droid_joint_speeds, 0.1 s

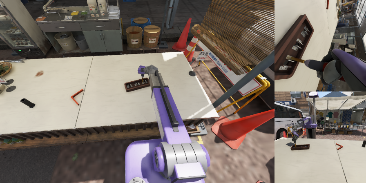R joints 1 79 128 34 -37 -111, 802 37 906, 65 -30 -70, 30 94 -12, 0, tips 13 42 118, 19 62 122, 5 52 119, -13 55 120, -28 57 107. Torso joints 683. Base. Head -5 54. Camera 28 164 1653, 59 -5 -81, -9 -100 0

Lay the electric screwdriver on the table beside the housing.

[0.00, 0.01, -0.001, -0.03, -0.01, 0.03, 1.00, -0.007, -0.021, 0.015, 0.000, 0.000, 0.000, 0.000, 0.000, 0.000, 0.000, 0.000, 0.000, 0.000, 0.000, 0.000, 0.000, 0.000, 0.000, 0.00, 0.00, 0.00]
